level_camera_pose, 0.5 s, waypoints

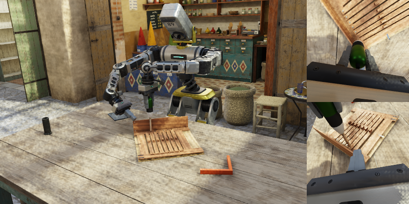R -143 576 1531, 67 54 -51, -60 0 -80, 0. L -52 499 1512, -1 100 0, -60 0 -80, 35. Base. Camera 677, -2 30 95, 100 6 0
R464644633567554449440500420000 L487625628499600500440500420035 B500500500

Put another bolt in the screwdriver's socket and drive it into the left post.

L486625628499600501440500420026
